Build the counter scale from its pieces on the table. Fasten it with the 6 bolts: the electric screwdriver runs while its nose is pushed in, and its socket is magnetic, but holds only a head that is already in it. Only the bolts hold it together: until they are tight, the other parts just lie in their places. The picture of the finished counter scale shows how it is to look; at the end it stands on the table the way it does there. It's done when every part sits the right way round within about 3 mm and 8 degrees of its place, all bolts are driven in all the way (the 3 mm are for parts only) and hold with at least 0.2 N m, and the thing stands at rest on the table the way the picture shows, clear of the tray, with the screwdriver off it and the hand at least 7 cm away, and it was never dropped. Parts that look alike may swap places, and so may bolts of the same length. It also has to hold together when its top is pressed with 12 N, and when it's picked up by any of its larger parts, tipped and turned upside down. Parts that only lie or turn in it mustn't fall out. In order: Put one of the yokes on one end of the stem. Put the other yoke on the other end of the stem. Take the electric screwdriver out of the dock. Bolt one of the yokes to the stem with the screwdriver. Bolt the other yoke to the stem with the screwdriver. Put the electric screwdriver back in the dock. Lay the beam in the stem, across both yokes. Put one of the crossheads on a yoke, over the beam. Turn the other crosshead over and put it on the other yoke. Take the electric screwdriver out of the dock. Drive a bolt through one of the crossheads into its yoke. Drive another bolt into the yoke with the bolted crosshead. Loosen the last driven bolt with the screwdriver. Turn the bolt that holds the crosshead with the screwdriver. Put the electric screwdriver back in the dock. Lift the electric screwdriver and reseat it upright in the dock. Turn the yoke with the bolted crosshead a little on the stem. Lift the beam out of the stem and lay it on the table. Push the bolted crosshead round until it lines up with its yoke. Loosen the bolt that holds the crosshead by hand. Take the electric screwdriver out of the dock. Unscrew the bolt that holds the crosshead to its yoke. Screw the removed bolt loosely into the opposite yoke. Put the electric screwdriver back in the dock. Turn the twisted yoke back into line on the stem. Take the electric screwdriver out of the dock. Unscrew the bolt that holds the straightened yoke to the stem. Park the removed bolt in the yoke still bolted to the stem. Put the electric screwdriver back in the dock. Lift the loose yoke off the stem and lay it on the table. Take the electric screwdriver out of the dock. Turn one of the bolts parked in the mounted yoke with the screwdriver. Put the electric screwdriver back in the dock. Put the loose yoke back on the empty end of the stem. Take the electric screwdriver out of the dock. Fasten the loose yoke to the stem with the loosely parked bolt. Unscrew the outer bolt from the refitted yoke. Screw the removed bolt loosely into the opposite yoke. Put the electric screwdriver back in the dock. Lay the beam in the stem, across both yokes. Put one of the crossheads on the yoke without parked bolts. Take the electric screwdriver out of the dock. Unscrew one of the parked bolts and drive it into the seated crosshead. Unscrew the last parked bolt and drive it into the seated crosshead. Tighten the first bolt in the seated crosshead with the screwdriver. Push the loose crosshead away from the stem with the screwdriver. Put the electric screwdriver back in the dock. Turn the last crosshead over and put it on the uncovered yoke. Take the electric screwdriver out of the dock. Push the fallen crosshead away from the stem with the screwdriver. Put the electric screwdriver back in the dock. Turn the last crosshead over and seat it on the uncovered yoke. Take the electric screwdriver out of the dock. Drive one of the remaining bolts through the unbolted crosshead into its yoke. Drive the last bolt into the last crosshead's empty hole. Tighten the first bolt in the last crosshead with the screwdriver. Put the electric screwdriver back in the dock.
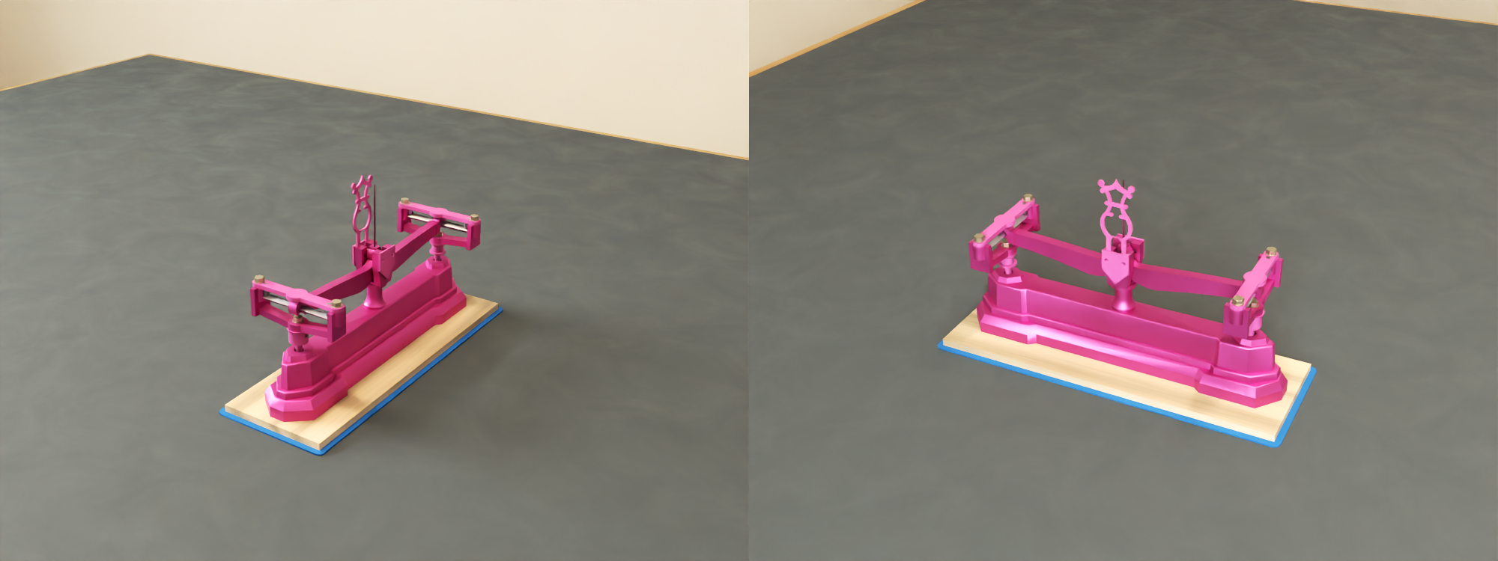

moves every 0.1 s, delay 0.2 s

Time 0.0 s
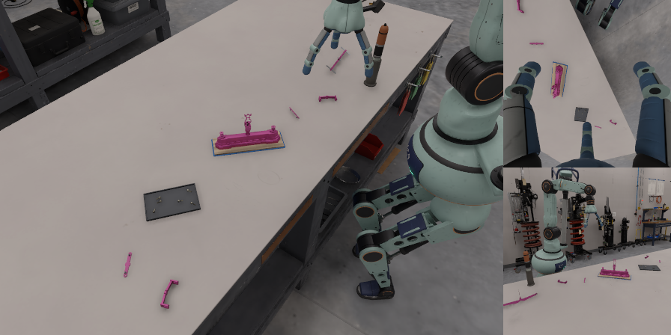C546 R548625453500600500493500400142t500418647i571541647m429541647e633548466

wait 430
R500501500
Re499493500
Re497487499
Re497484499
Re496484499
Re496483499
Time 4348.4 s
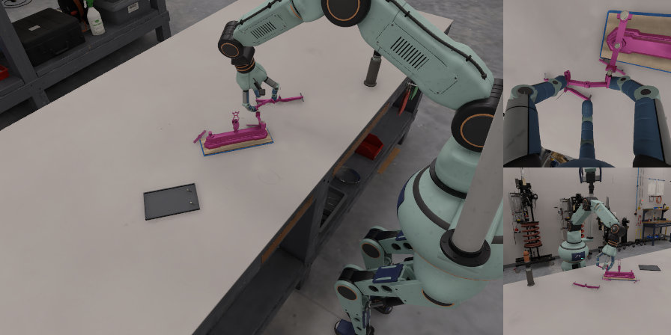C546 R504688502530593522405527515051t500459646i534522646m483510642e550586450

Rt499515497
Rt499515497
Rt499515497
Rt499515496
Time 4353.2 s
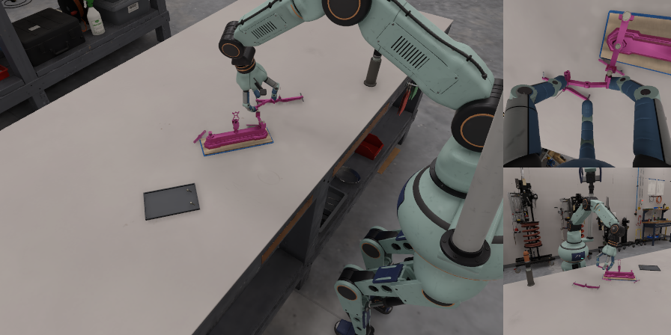C546 R504689501529593522404527512051t500459646i533521646m483510642e550585450

R500500499500500501500t499515496
R501500499499500502500t499515496
R501501498498500503500t499515497
Rt499515497
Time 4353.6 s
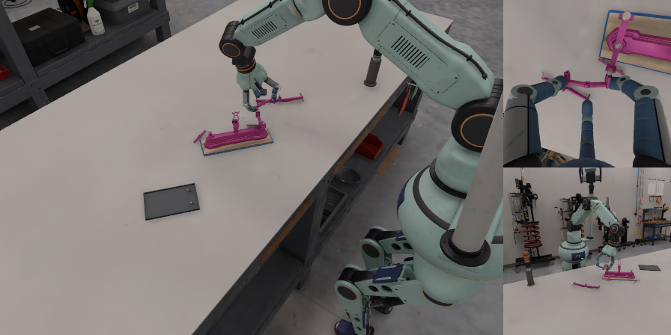C546 R504689502528594522404526512051t500459646i533521646m483510642e551584450

R500500498499500501500t499515497
Rt499515497
Rt499515496
Rt499515496
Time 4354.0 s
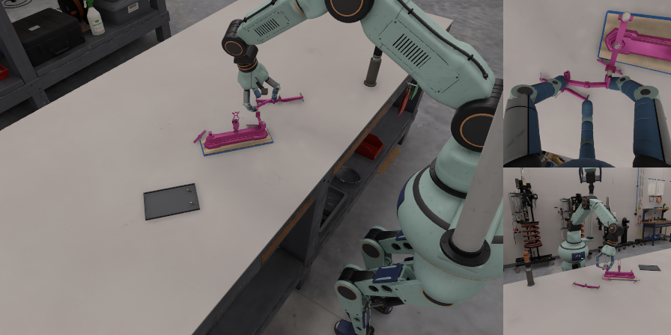C546 R504689502526594521404524512051t500459646i533521646m483510642e551584450

Rt499515496
Rt499515497
Rt499515497
Rt499515497
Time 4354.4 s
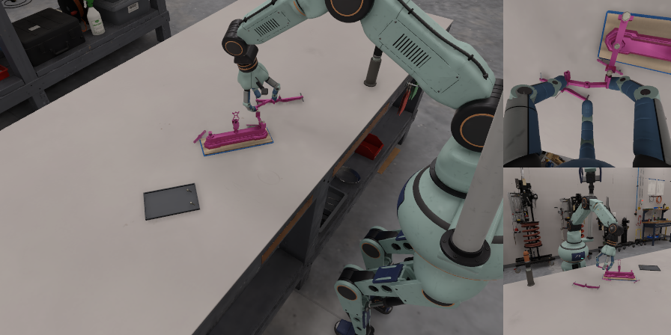C546 R504689502526594521404524512051t500459646i533521646m483510642e551584450

Rt499515496
Rt499515496
Rt499515496
Rt499515497
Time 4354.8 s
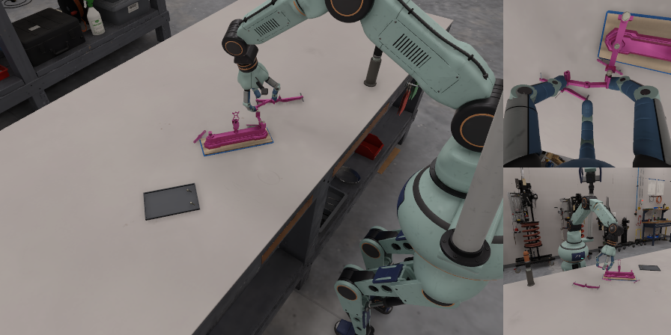C546 R504689501526594521404524512051t500459646i533521646m483510642e551584450

Rt499515497
Rt499515497
Rt499515496
R500500498500500501500t499515496
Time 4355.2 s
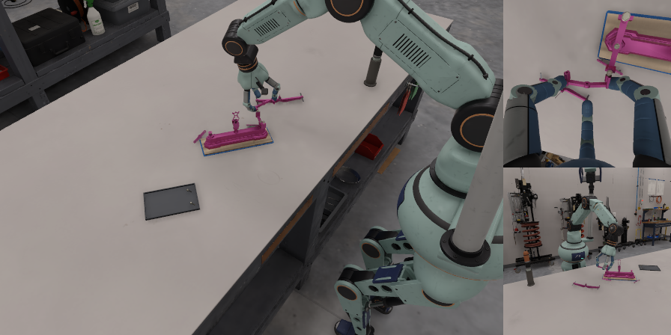C546 R504689501526594521404524512051t500458646i533521646m483510642e551584450

R501500498499500502500t499515496
R501501498499500502500t499516497
R501501498499500502500t499515497
R501501499498500503500t499515497
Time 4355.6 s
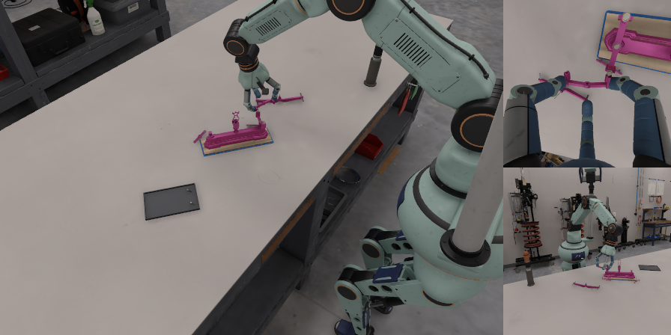C546 R504689501524595520403521512051t500459646i533521646m483510642e552582450

Rt499515497
Rt499515497
Rt499515497
Rt499515497
